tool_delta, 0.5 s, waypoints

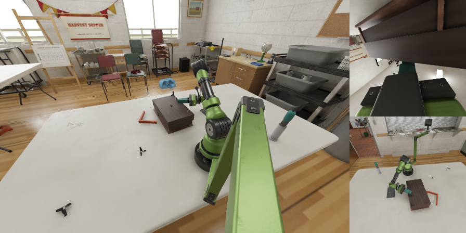R 35 446 785, -99 13 8, -8 1 -100, 3. Camera 561, 0 60 80, 100 0 0

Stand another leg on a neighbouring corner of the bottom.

R432495515467514460497
